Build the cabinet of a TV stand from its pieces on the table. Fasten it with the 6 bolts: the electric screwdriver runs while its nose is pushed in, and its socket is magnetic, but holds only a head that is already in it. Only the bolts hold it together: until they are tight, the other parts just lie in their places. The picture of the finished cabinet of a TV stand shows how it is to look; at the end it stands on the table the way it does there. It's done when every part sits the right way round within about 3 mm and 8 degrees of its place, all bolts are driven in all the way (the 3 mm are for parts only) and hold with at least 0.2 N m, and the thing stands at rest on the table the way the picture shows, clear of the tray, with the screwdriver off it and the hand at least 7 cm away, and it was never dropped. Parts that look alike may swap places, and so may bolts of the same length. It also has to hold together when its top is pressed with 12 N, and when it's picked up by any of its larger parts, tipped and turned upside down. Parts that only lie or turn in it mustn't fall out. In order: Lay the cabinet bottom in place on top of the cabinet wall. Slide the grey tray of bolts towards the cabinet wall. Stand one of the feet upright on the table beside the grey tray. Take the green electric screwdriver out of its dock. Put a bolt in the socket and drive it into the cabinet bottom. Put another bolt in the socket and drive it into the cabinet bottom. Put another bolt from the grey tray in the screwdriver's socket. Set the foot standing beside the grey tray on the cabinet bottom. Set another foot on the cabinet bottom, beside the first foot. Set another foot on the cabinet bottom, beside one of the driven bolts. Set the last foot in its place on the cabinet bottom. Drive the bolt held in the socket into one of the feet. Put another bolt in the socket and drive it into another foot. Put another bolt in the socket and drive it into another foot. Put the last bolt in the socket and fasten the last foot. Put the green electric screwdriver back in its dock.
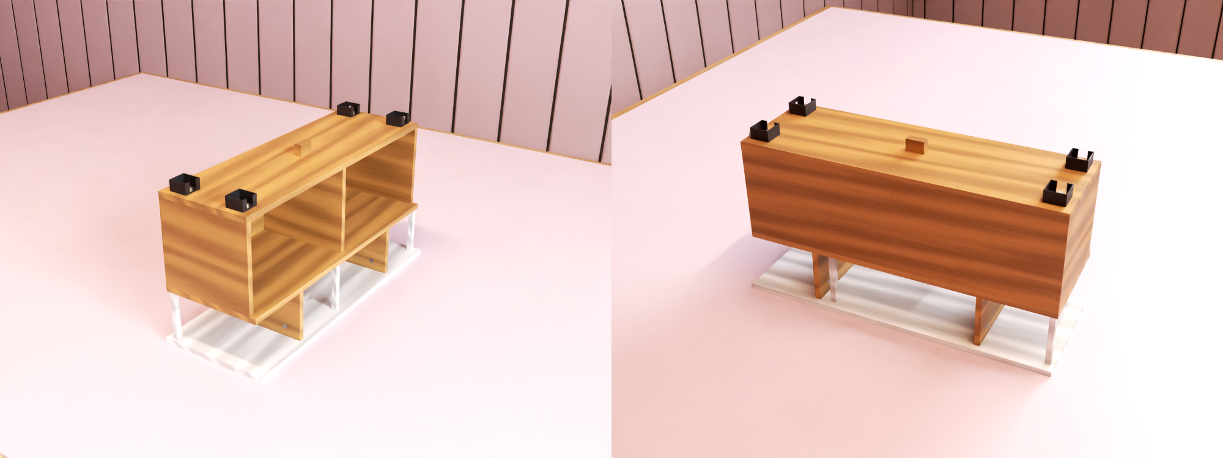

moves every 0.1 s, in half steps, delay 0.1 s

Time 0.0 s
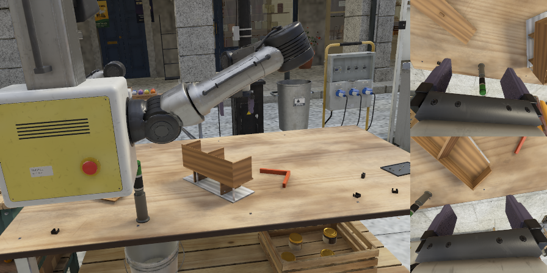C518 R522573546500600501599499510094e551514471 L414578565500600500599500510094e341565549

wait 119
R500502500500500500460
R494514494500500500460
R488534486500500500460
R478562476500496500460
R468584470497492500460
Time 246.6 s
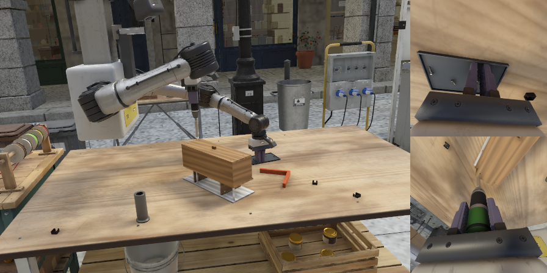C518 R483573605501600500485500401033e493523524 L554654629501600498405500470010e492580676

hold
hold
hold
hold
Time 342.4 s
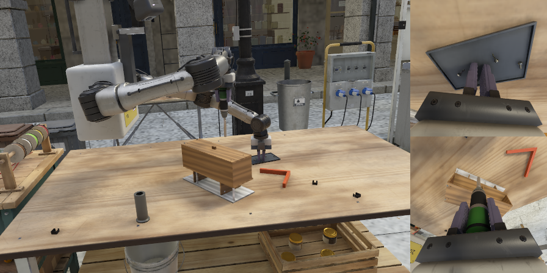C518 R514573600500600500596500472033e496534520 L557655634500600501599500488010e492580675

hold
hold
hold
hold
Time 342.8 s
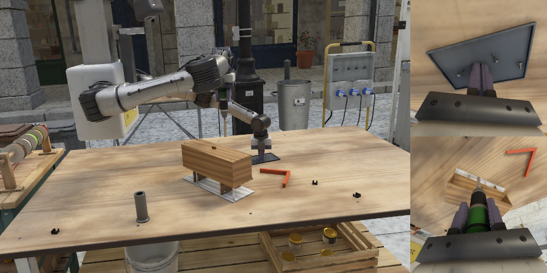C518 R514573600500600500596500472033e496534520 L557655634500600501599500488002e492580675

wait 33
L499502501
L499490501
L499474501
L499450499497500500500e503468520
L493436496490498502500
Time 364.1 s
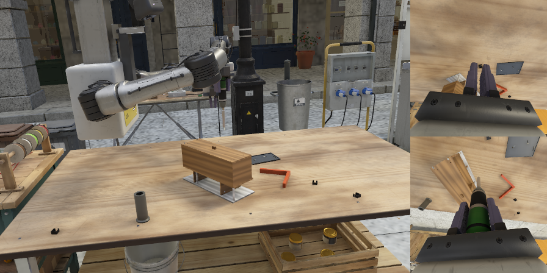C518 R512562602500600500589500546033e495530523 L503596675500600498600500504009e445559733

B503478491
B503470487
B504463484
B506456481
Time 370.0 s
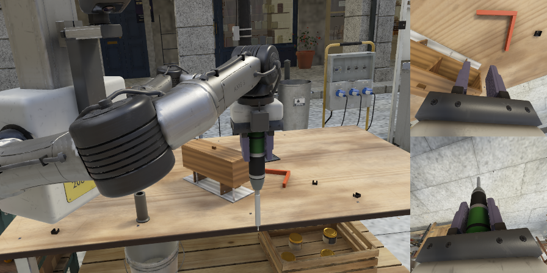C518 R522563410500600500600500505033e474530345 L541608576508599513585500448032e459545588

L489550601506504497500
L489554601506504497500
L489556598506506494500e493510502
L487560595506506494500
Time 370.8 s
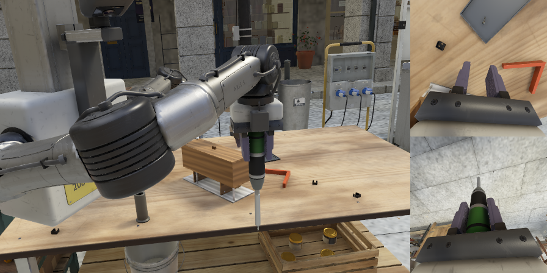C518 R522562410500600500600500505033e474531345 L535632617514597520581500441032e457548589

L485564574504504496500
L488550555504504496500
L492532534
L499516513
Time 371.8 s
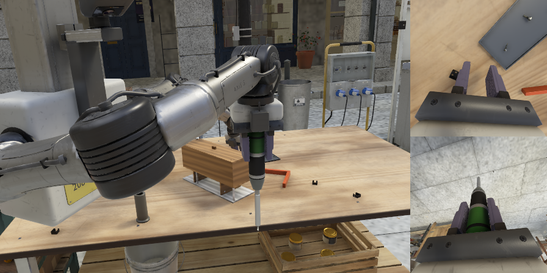C518 R522562410500600500600500505033e474531345 L531645632517596522579500439032e463554588

hold
L500500500
hold
hold
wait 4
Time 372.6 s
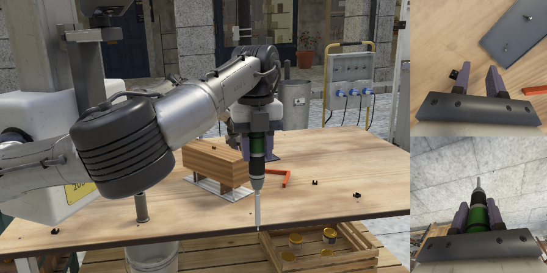C518 R522562410500600500600500505033e474531345 L531645632517596522579500439032e463554588

hold
hold
hold
hold
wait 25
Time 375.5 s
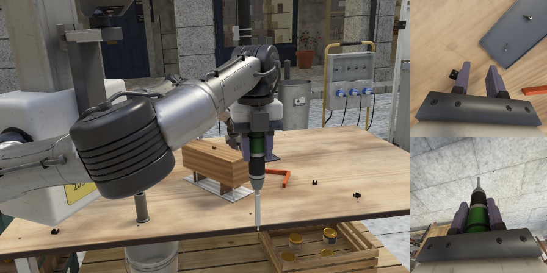C518 R522562410500600500600500505033e474531345 L531645632517596522579500439032e463554588

hold
hold
hold
hold
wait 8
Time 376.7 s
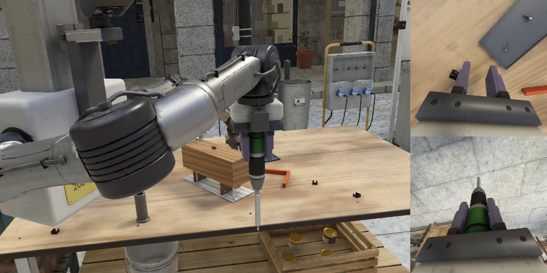C518 R522562410500600500600500505033e474531345 L531645632517596522579500439032e463554588

hold
hold
hold
hold
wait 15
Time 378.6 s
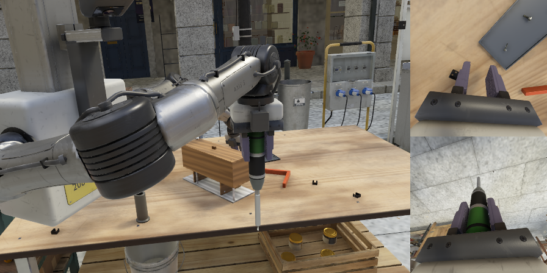C518 R522562410500600500600500505033e474531345 L531645632517596522579500439032e463554588

hold
hold
hold
hold
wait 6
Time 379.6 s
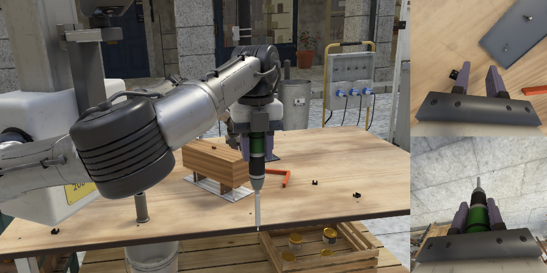C518 R522562410500600500600500505033e474531345 L531645632517596522579500439032e463554588

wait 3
L499502499500502500500
L486508497497510503500
L469514495493522507500
L449516495489534512500
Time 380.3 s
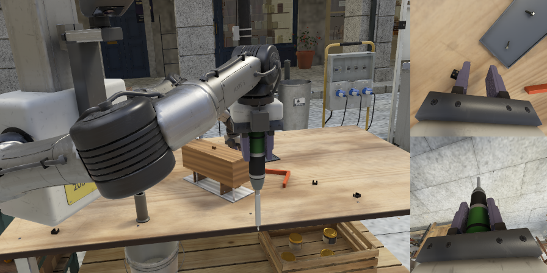C518 R522562410500600500600500505033e474531345 L529646632517597520576500435032e463554588

L438516496488542513500
L442518503490540513500
L456524511492532511500
L478526509
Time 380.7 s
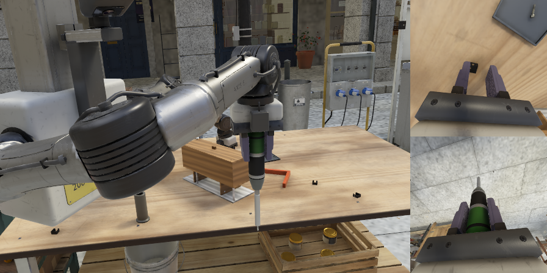C518 R522562410500600500600500505033e474531345 L518649632512599509556500417032e456556589

L493526504499506501500
L499522501
L500516500500500500468
hold
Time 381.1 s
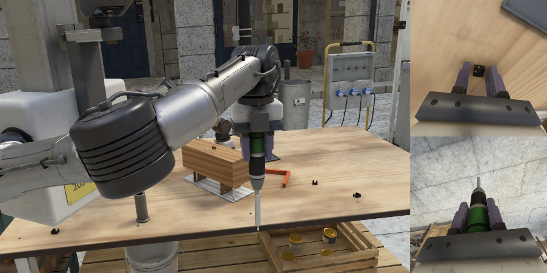C518 R522562410500600500600500505033e474531345 L516655632511599506551500414032e457560589

hold
hold
hold
hold
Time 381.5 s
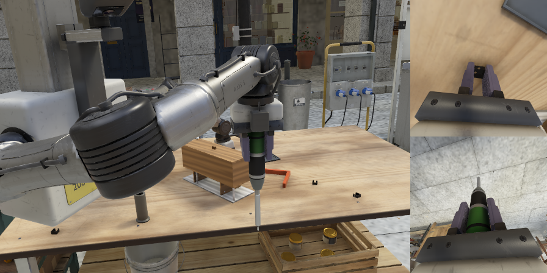C518 R522562410500600500600500505033e474531345 L516655632511599506552500414019e458560589

hold
hold
hold
hold
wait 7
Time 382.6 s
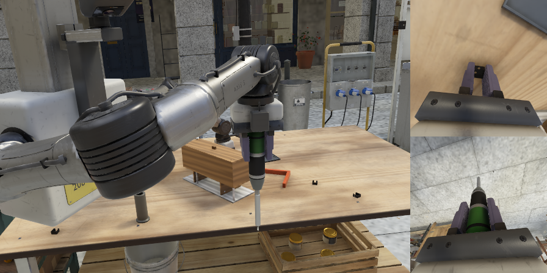C518 R522562410500600500600500505033e474531345 L516655632511599506552500414018e458560589

hold
L500492500
L500478500
L504464498
L518452493
L541452478500498500500
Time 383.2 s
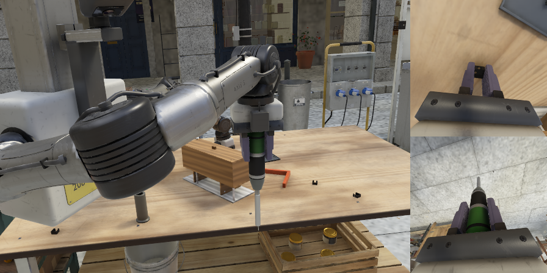C518 R522562410500600500600500505033e474531345 L516651632511599506552500414018e456558589

L568458457
L585466440500496500500
L586470430500496500500
L578470425499494501500
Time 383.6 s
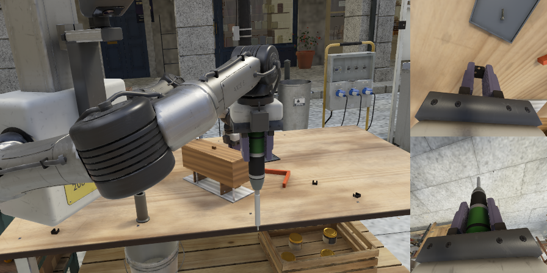C518 R522562410500600500600500505033e474531345 L528642625511599507553500415018e460554588

L569466416
L559460412500494500500e514498497
L547456407
L535452406499494499500
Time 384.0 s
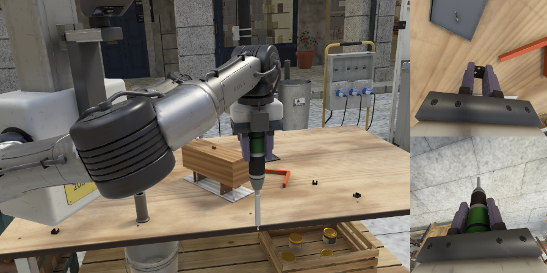C518 R522562410500600500600500505033e474531345 L543635608510599507556500417018e466553587

L522450405500494500500
L508444405500494500500
L494442403500496500500
L484442404499496501500
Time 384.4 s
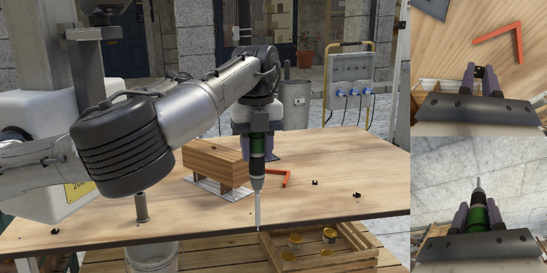C518 R522562410500600500600500505033e474531345 L549624588510599508560500420018e466551587

L474442406499496501500e479498505
L464442410497496500500
L456446413497496500500
L447454416499496501500
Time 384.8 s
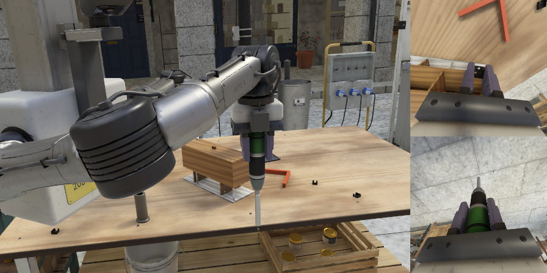C518 R522562410500600500600500505033e474531345 L544611569510599508562500422018e461549588

L442464419499496501500
L445486433e482500502
L459520456499498501500
L478542476
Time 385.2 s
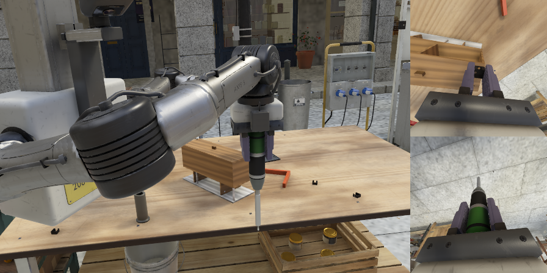C518 R522562410500600500600500505033e474531345 L533604552510599508564500423018e457548589

L491544492
L499534499
L500518500
hold
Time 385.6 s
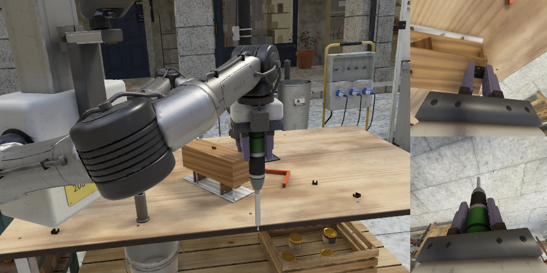C518 R522562410500600500600500505033e474531346 L530612549510599508565500424018e457548589

hold
hold
hold
hold
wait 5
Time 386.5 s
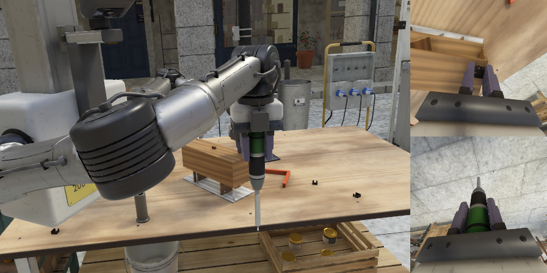C518 R522562410500600500600500505033e474531346 L530613549510599508565500424018e457548589

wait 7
L500502500
L500504500
L501506499
L501506499
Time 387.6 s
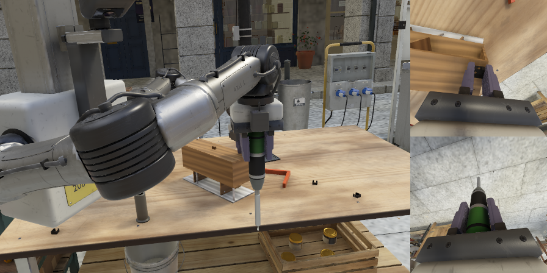C518 R522562410500600500600500505033e474531346 L530613549510599508565500424018e457548589

L501506499
L501506501
hold
hold
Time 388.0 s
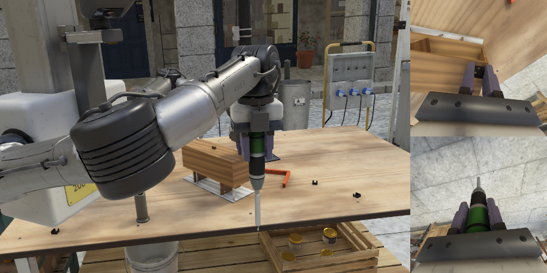C518 R522562410500600500600500505033e474531346 L530614549510599508565500424018e458548588

hold
hold
hold
hold
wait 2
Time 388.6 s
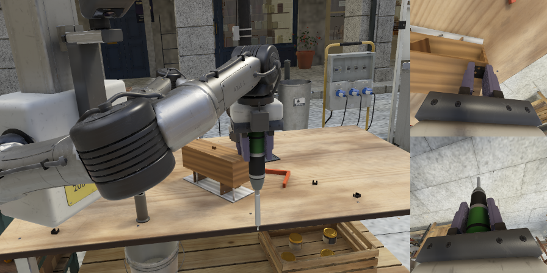C518 R522562410500600500600500505033e474531346 L530614549510599508565500424018e458548588

hold
hold
hold
hold
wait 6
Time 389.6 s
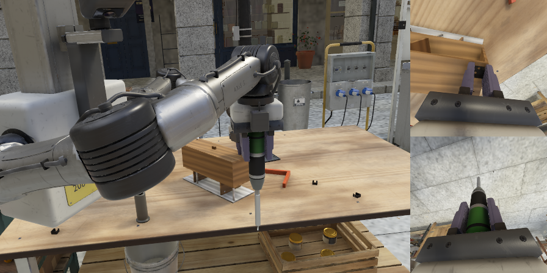C518 R522562410500600500600500505033e474531346 L530614549510599508565500424018e458548588

hold
hold
hold
hold
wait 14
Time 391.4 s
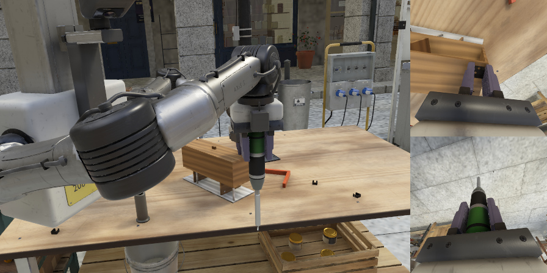C518 R522562410500600500600500505033e474531346 L530614549510599508565500424018e458548588

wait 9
L500502497500500500515
L500502497500500500511
hold
hold
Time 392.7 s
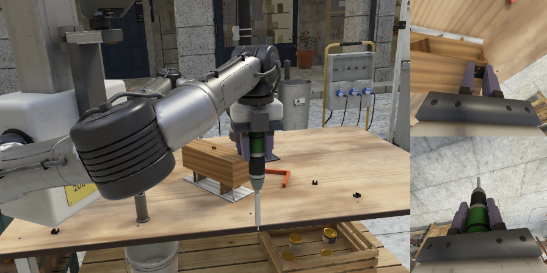C518 R522562410500600500600500505033e474531346 L530614549510599508565500424018e458548588

L500500500
hold
L501492501
L500480500
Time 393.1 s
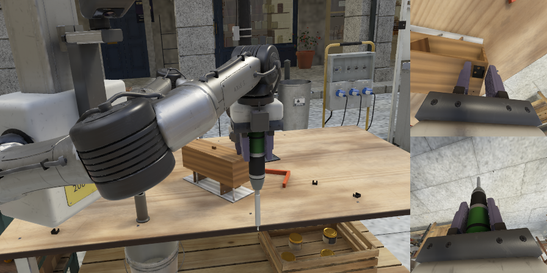C518 R522562410500600500600500505033e474531346 L530614549510599508565500424029e458548588

L503464500500498500503
L507448501500494500500
L523450508500482500500
L546470516500464500500
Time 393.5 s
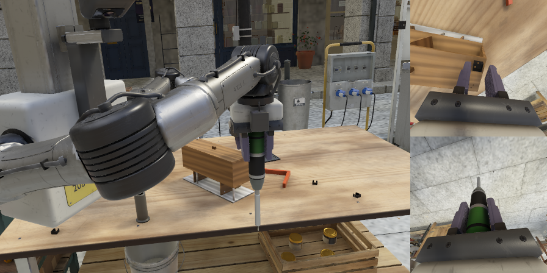C518 R522562410500600500600500505033e474531346 L531608549510599508566500425032e457548589

L567502520500446500500
L581528522501434501500
L587546522501430501500
L587558519501430499500
